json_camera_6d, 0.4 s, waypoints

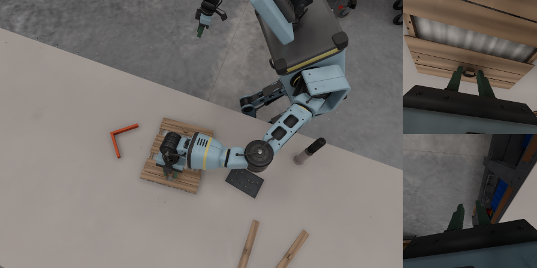R -10 -516 1225, -29 43 85, -4 89 -46, 28. L -132 172 1038, -11 64 76, 96 26 -8, 34. Base. Camera 1811, 5 -43 -90
{"right": {"position": [-0.010, -0.516, 1.225], "rotation": [0.957, 0.163, 0.239, -0.036, 0.886, -0.463], "gripper": 0.028}, "left": {"position": [-0.132, 0.172, 1.038], "rotation": [0.249, -0.725, 0.642, 0.962, 0.261, -0.079], "gripper": 0.034}, "base": [0.000, 0.000, 0.000]}

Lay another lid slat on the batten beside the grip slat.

{"right": {"position": [-0.009, -0.516, 1.225], "rotation": [0.957, 0.163, 0.238, -0.036, 0.886, -0.463], "gripper": 0.028}, "left": {"position": [-0.108, 0.180, 1.002], "rotation": [0.370, -0.697, 0.614, 0.922, 0.356, -0.152], "gripper": 0.034}, "base": [0.000, 0.000, 0.000]}
